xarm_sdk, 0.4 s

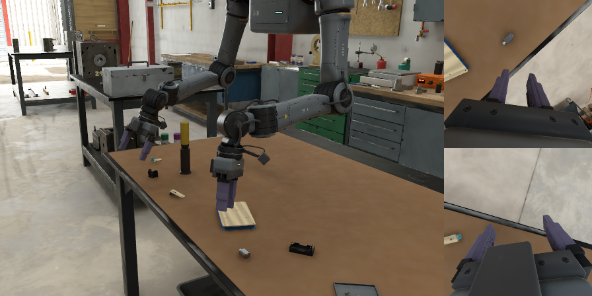R 521 -215 133, 46 2 -89, 44 -87 21, 94. L 458 364 142, 18 14 -97, 77 59 23, 36. Base. Camera 944 1217 594, -47 -84 -29, -87 49 1
right.set_servo_cartesian([520.7, -214.7, 132.6, 166.8, -24.0, 32.3])
right.set_gripper_position(850)
left.set_servo_cartesian([457.8, 364.4, 141.9, 166.8, 0.2, 127.5])
left.set_gripper_position(323)
base.move(0.0, 0.0, 0.0)

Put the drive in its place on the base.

right.set_servo_cartesian([520.8, -218.6, 130.4, 166.2, -24.8, 33.3])
left.set_servo_cartesian([447.4, 367.4, 96.2, 172.6, -3.7, 97.4])
base.move(0.1, -0.2, 0.0)
